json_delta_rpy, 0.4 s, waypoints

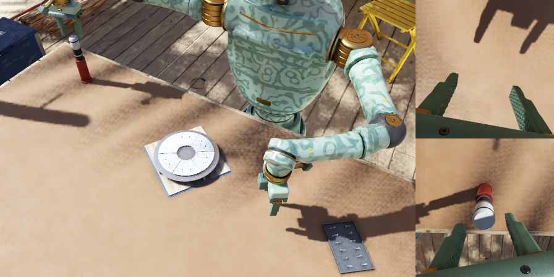R 382 -707 222, 0 0 -100, 26 -97 0, 56. L 579 208 77, 0 -1 -100, 83 56 -1, 73. Base. Camera 1157 340 976, -57 -34 -75, -51 86 0

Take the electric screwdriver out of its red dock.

{"right": {"position": {"x": 2.7, "y": 1.0, "z": -82.0}, "rotation": {"roll": 0.1, "pitch": -0.1, "yaw": 0.1}}, "left": {"position": {"x": 0.0, "y": -0.1, "z": 0.0}, "rotation": {"roll": -0.1, "pitch": 0.0, "yaw": 0.0}}}
